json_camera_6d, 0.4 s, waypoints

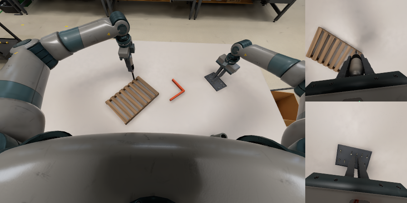R 468 -175 823, 0 42 91, -52 -78 36, 11. L -139 -219 702, 0 41 91, 6 -91 41, 36. Base. Camera 711, 0 -42 -91
{"right": {"position": [0.468, -0.175, 0.823], "rotation": [-0.855, 0.473, -0.215, -0.519, -0.777, 0.357], "gripper": 0.011}, "left": {"position": [-0.139, -0.219, 0.702], "rotation": [-0.998, -0.052, 0.023, 0.057, -0.909, 0.412], "gripper": 0.036}, "base": [0.000, 0.000, 0.000]}

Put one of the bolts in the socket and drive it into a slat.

{"right": {"position": [0.468, -0.175, 0.823], "rotation": [-0.856, 0.467, -0.221, -0.516, -0.780, 0.353], "gripper": 0.011}, "left": {"position": [-0.139, -0.217, 0.704], "rotation": [-0.999, -0.043, 0.026, 0.050, -0.908, 0.417], "gripper": 0.000}, "base": [0.000, 0.001, 0.000]}
